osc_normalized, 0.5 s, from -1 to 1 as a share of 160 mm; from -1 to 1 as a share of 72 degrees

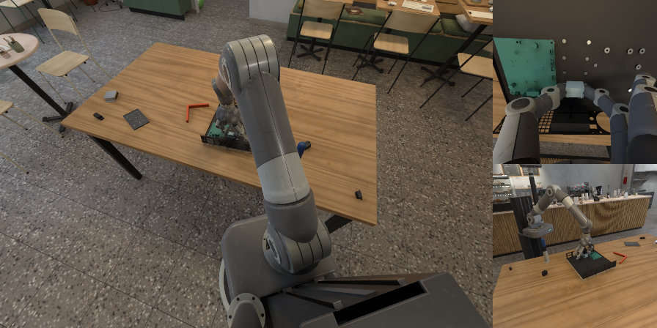R 662 45 51, -1 -2 -100, -48 -88 2, 24, tips 0 -25 176, 30 106 171, 0 22 178, -30 106 171. Base. Head -15 58. Camera 7 139 800, 51 -14 -85, -26 -97 0

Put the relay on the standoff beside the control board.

[0.000, 0.000, -0.008, 0.000, 0.000, 0.000, 0.66, 0.000, -0.041, 0.009, 0.000, -0.030, 0.025, 0.000, 0.060, 0.017, 0.000, -0.030, 0.024, 0.000, 0.000, 0.000, 0.000, 0.000]
